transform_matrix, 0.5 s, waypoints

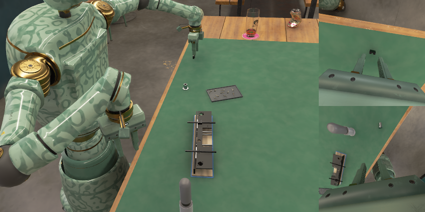R 402 -331 262, 0 0 -100, -74 -67 0, 34. L 407 631 47, 0 -1 -100, 8 100 -1, 35. Base. Camera 691 -845 856, -27 74 -62, 96 27 -9
right matrix: 0.673 -0.739 0.002 0.402 -0.739 -0.673 -0.001 -0.331 0.002 -0.001 -1.000 0.262; gripper: 0.034
left matrix: -0.996 0.084 -0.003 0.407 0.084 0.996 -0.006 0.631 0.003 -0.006 -1.000 0.047; gripper: 0.035
base: 0.000 0.000 0.000

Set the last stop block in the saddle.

right matrix: 0.673 -0.740 0.002 0.402 -0.740 -0.673 0.000 -0.331 0.001 -0.001 -1.000 0.262
left matrix: -0.997 0.075 0.002 0.399 0.075 0.997 0.001 0.632 -0.002 0.001 -1.000 0.032
